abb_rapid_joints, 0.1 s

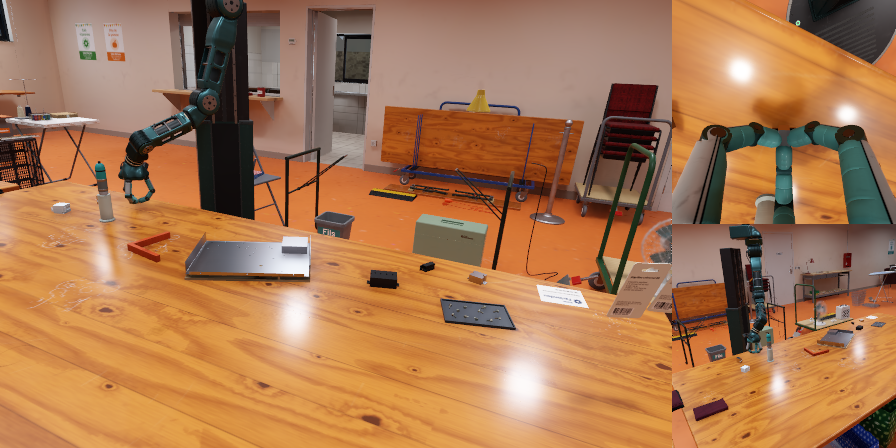R joints 72 10 58 -44 -61 -89, 126 -348 16, 0 0 -100, 79 61 0, 6, tips 0 -12 137, 11 6 137, -8 5 136. Torso joints 835. Base. Camera 1757 -196 494, -88 34 -34, 35 94 5
MoveAbsJ [71.6,9.8,57.7,-43.9,-60.5,-89.3], vmax, fine, tool0;
g_MoveTo 5.9;
Set_thumb [0.0,-11.9,136.7];
Set_index [10.9,6.3,136.9];
Set_middle [-8.1,4.7,135.9];
Set_torso [835.2];
Set_base [0.0,0.0,0.0];

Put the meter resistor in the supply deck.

MoveAbsJ [71.6,7.3,66.8,-41.6,-65.5,-94.4], vmax, fine, tool0;
g_MoveTo 0.0;
Set_thumb [0.0,-5.9,132.6];
Set_index [3.9,0.3,131.8];
Set_middle [-2.8,1.1,131.4];
